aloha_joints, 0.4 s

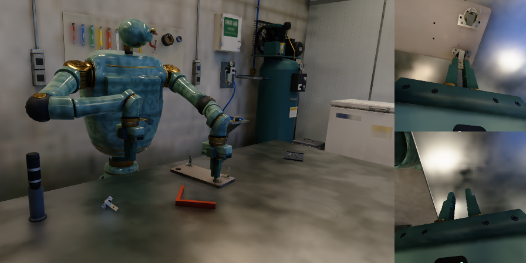R joints 74 44 -78 125 110 -117 18, 392 -165 109, 0 -1 -100, 99 16 0, 22. L joints 74 7 -65 52 92 -109 -6, 605 86 49, 0 0 -100, 99 15 0, 10. Torso joints 282. Base. Camera 1355 -698 447, -72 66 -21, 66 75 4
[1.290, 0.115, -1.143, 0.907, 1.603, -1.898, -0.113, 0.09, 1.298, 0.768, -1.368, 2.174, 1.928, -2.047, 0.315, 0.20, 0.282, 0.000, 0.000, 0.000]

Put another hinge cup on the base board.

[1.284, 0.108, -1.143, 0.889, 1.590, -1.880, -0.130, 0.00, 1.298, 0.769, -1.368, 2.172, 1.928, -2.046, 0.313, 0.20, 0.282, 0.000, 0.000, 0.000]
